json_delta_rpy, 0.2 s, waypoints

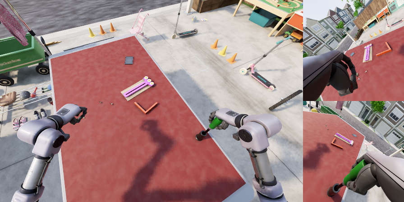R 471 -327 1014, -2 4 -100, 90 44 0, 23, tips 15 26 124, 22 65 125, 5 65 125, -12 43 56, -28 40 51. L 510 360 1028, 26 0 -97, -91 34 -24, 0, tips 15 -39 108, 21 -51 109, 5 -45 63, -12 -42 56, -28 -41 51. Base. Head 0 58. Camera 229 0 1627, 53 0 -85, 0 -100 0

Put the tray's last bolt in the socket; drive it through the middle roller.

{"right": {"position": {"x": 1.1, "y": 0.0, "z": 13.0}, "rotation": {"roll": 0.1, "pitch": 0.1, "yaw": 0.0}, "grip": 0.09, "thumb": {"thumb_x": 3.1, "thumb_y": 30.7, "thumb_z": -11.2}, "index": {"index_x": -0.9, "index_y": -16.5, "index_z": -5.4}, "middle": {"middle_x": 0.0, "middle_y": -15.4, "middle_z": -6.5}, "ring": {"ring_x": 0.1, "ring_y": -0.3, "ring_z": 0.4}, "little": {"little_x": 0.4, "little_y": -0.7, "little_z": 0.5}}, "left": {"position": {"x": 0.2, "y": -0.1, "z": 0.0}, "thumb": {"thumb_x": 2.7, "thumb_y": -8.0, "thumb_z": -3.2}, "index": {"index_x": -1.0, "index_y": 9.9, "index_z": -7.1}, "middle": {"middle_x": 0.0, "middle_y": 0.0, "middle_z": 0.7}, "ring": {"ring_x": 0.1, "ring_y": -0.1, "ring_z": 0.7}, "little": {"little_x": 0.2, "little_y": -0.1, "little_z": -0.1}}, "base": {"forward": 0.1, "left": -0.1, "turn_left": 0.0}, "head": {"pan": 0.2, "tilt": 0.0}}
